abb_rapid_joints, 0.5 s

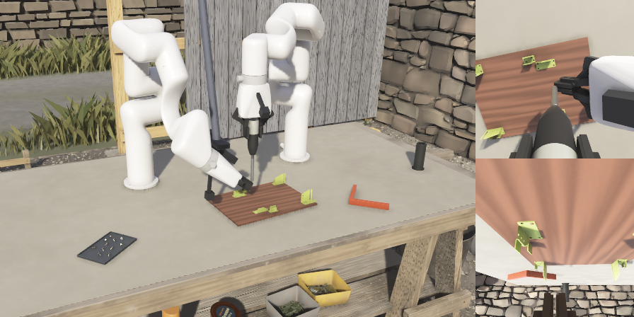R joints 15 6 0 142 78 50 41, 431 -87 105, 0 78 -62, -100 1 0, 2. L joints 43 12 4 94 -1 74 40, 429 -60 280, 0 0 -100, -12 -99 0, 34. Camera 1772 -748 765, -84 40 -36, 43 91 1
T_ROB_R: MoveAbsJ [14.7,6.3,0.4,141.8,78.5,50.5,41.4], vmax, fine, tool0;
T_ROB_R: g_MoveTo 1.8;
T_ROB_L: MoveAbsJ [42.8,11.7,4.1,94.0,-0.7,74.4,40.4], vmax, fine, tool0;
T_ROB_L: g_MoveTo 34.3;

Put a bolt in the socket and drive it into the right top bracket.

T_ROB_R: g_MoveTo 16.0;
T_ROB_L: MoveAbsJ [42.8,11.7,4.1,94.0,-0.8,74.4,40.5], vmax, fine, tool0;
T_ROB_L: g_MoveTo 19.9;
